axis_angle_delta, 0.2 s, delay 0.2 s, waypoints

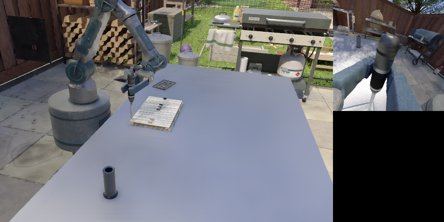R 374 -207 186, -33 -91 -26, -94 34 0, 27. Base. Camera 831 -1269 668, -21 87 -45, 97 26 4

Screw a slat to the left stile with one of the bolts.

position: -0.1 0.0 -0.2; rotation: 0.35 -0.94 -0.02 0.1; gripper: 0.0
base: 0.0 0.0 0.0
